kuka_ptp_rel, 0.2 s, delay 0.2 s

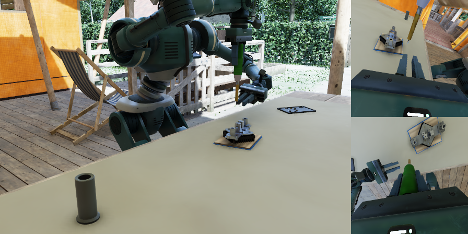R joints 109 8 -85 95 -71 96 88, 369 42 261, 0 -1 -100, 0 -100 1, 31. L joints 25 64 -50 115 -43 44 -81, 355 110 93, 3 -97 -26, -99 -6 11, 14. Torso joints 316. Base. Camera 1005 -1003 379, -65 71 -26, 74 67 -1

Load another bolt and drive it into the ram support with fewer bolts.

R: PTP_REL {A1 -0.95, A2 3.10, A3 -0.75, A4 -2.47, A5 -1.48, A6 0.75, A7 -5.69}
R: GRIP(0.0)
L: PTP_REL {A1 5.02, A2 4.39, A3 -1.56, A4 -2.34, A5 -3.45, A6 5.60, A7 15.28}
L: GRIP(8.8)
